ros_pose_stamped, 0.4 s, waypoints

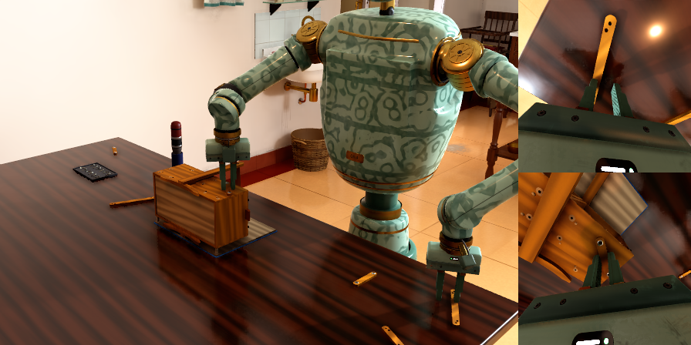R 478 -159 171, 0 0 -100, -81 59 1, 13. L 305 398 19, 0 0 -100, 53 -84 0, 27. Base. Camera 1425 929 757, -65 -67 -36, -72 70 1
right_pose: {position: {x: 0.4776, y: -0.1589, z: 0.1713}, orientation: {x: 0.452, y: -0.892, z: -0.003, w: 0.000}}
right_gripper: {position: 0.0133}
left_pose: {position: {x: 0.3053, y: 0.3978, z: 0.0193}, orientation: {x: -0.960, y: -0.278, z: 0.000, w: 0.001}}
left_gripper: {position: 0.0274}
base: {forward: 0.0000, left: 0.0000, turn_left: 0.000}

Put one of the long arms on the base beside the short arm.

right_pose: {position: {x: 0.4781, y: -0.1582, z: 0.1708}, orientation: {x: 0.452, y: -0.892, z: -0.003, w: 0.000}}
right_gripper: {position: 0.0000}
left_pose: {position: {x: 0.2989, y: 0.4051, z: 0.0213}, orientation: {x: -0.962, y: -0.272, z: 0.000, w: 0.001}}
left_gripper: {position: 0.0276}
